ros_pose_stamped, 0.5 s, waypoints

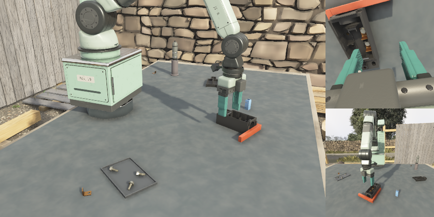R 500 -4 83, 0 0 -100, -43 -90 0, 68. Camera 638 -919 476, -36 84 -40, 92 39 -1
pose: {position: {x: 0.4996, y: -0.0036, z: 0.0829}, orientation: {x: -0.975, y: 0.222, z: -0.002, w: 0.001}}
gripper: {position: 0.0683}

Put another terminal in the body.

pose: {position: {x: 0.4102, y: -0.1682, z: 0.1005}, orientation: {x: -0.951, y: 0.309, z: -0.001, w: 0.004}}
gripper: {position: 0.0139}
